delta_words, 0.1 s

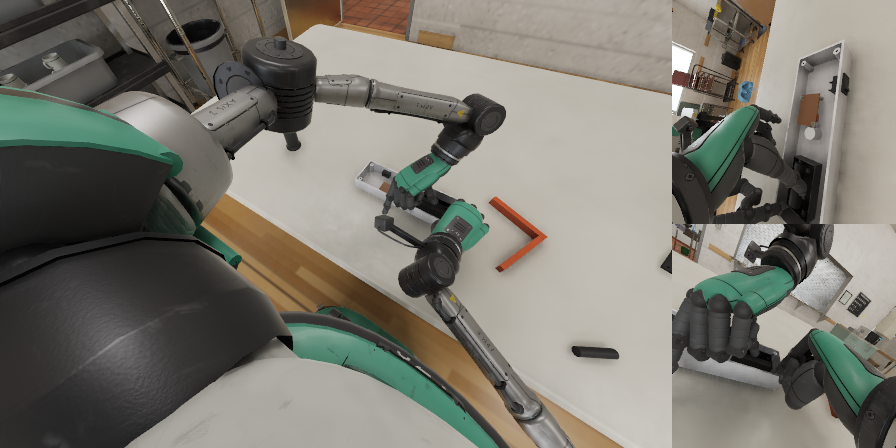R 211 452 250, 26 85 45, 66 -50 56, 0, tips 21 44 81, 17 48 125, 6 44 74, -10 40 66, -22 38 60. L 136 463 297, 10 96 -26, 99 -6 14, 72, tips 15 12 123, 16 -106 124, 6 -44 74, -10 -40 66, -22 -39 59. Base. Head 35 54. Camera 493, -8 87 48, 100 9 0

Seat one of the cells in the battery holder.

R down 4 near 1t500500500i500500500m500500501r500500500l500500500 L right 0 close 1t500500501i501500500m500501500r500500499l501501499 E500500
